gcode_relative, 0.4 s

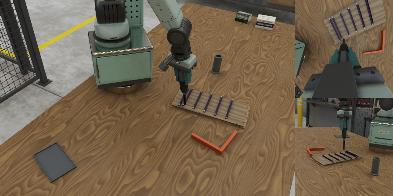R 271 202 182, -11 20 -97, 79 61 3, 30. Camera 1068 -148 809, -74 19 -65, 24 97 1

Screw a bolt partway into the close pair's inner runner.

G91 G1 X-1.8 Y0.7 Z-1.3 A-0.8 B0.2 C0.0 S0.0
